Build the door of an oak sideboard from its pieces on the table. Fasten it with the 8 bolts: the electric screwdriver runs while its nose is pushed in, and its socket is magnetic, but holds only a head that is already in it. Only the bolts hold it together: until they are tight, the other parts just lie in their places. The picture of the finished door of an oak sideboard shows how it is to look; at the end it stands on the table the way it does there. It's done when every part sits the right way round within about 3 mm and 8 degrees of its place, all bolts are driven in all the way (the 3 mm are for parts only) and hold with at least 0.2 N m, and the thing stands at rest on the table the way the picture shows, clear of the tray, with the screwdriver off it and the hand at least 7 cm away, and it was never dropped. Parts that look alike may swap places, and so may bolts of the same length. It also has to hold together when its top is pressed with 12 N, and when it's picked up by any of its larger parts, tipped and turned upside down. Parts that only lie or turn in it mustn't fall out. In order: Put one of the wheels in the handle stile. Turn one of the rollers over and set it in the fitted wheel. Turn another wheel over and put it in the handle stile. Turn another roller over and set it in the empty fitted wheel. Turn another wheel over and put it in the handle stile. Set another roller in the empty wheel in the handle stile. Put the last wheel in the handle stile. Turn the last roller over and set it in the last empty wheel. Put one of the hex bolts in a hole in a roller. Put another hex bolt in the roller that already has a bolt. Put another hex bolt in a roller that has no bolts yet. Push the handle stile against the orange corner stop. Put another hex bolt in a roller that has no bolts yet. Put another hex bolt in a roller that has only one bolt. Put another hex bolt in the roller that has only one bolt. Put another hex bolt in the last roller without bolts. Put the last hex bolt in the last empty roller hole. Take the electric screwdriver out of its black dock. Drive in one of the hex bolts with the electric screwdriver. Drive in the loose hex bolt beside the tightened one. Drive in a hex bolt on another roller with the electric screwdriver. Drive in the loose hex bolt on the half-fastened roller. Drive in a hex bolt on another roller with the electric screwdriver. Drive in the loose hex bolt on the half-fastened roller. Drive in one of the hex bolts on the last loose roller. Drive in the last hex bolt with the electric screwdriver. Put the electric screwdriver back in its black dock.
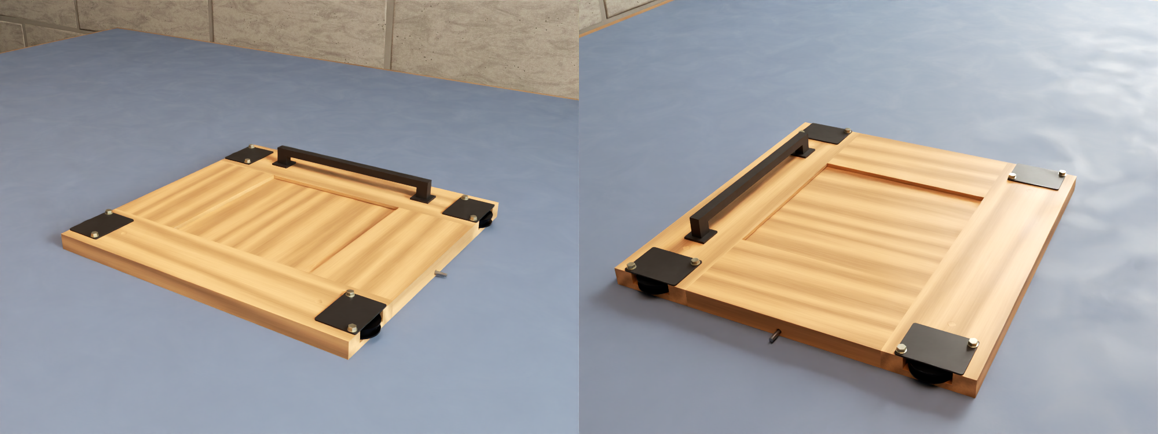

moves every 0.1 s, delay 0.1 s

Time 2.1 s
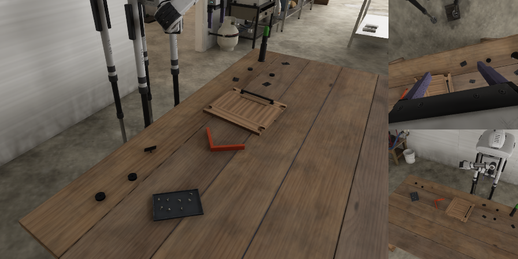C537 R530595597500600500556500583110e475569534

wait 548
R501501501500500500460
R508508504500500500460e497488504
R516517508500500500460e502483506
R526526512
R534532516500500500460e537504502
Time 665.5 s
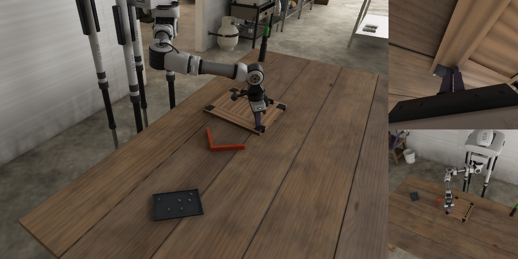C537 R570662475521598501497500600008e469595493

hold
hold
hold
hold
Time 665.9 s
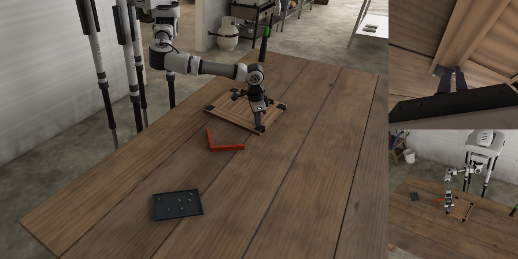C537 R570663475521598501497500600012e469596493

hold
hold
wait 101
R500495500500496500500
R499487500500490500500
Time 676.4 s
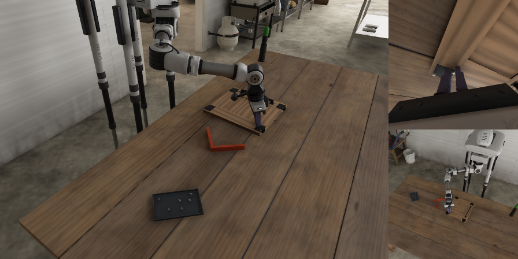C537 R570663475521598501497500600012e469596493

R496481497500487502500
R491480493499487505500
R481482485498490510500
R470484475497493515500
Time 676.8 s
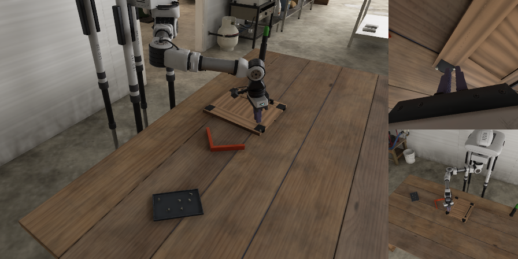C537 R567655473516599503479500598012e470590493

R461487469496496519500
R458489467494498521500
R456492466494499522500
R456494464494499523500
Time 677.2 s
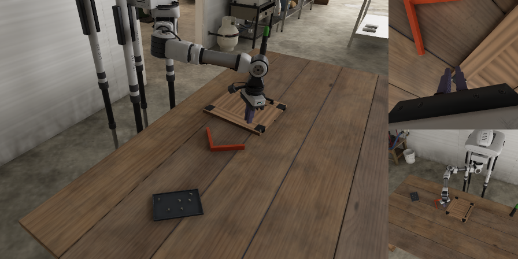C537 R551650461489599497474500597012e474582494

R455496463494499523500
R455498464493498522500
R454501465493498522500
R454503465493499522500
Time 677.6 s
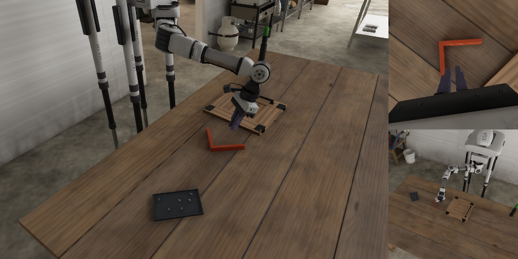C537 R533649446460591489472499596012e479579495

R454507465493499522500
R455511464493498522500
R457515465493498522500
R460516467493499520500
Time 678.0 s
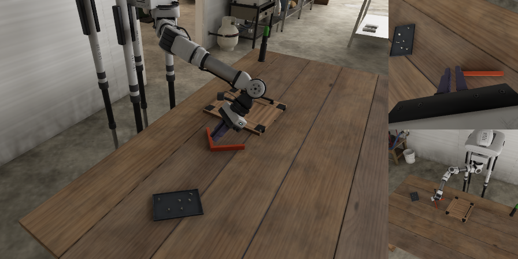C537 R514652432434573481471499596012e484584495

R465516472493499517500
R471514477494498515500
R478511483496498511500
R485508488497499508500
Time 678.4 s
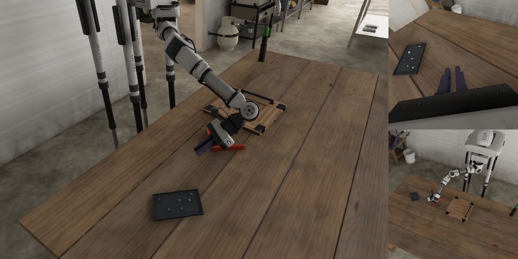C537 R500657421420554475470499595012e489593496

R491504493
R496502497499499502500
hold
hold
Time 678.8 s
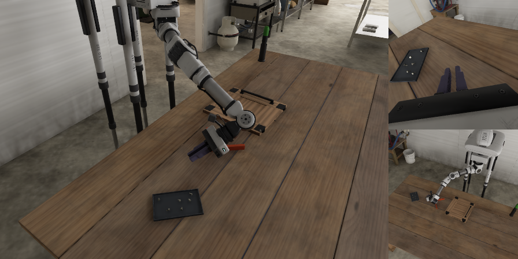C537 R497659419417549473469499595012e489595496

hold
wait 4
B501498500
B503493500
B506486500
